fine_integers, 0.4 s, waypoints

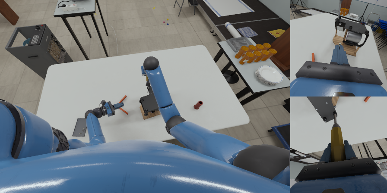R 603 29 340, 46 7 -89, -17 98 -1, 36. L 435 213 158, 54 -79 -28, -82 -57 -1, 2. Base. Camera 93 5 977, 46 4 -89, 9 -100 0
60270,2858,34024,-2358,26527,406,3636,43502,21270,15762,18965,-10052,14300,158,0,0,0

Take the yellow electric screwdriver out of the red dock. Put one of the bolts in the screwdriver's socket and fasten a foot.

60383,3074,33776,-2689,26428,664,2652,43531,21312,15723,18964,-10046,14299,29,-1,4,0
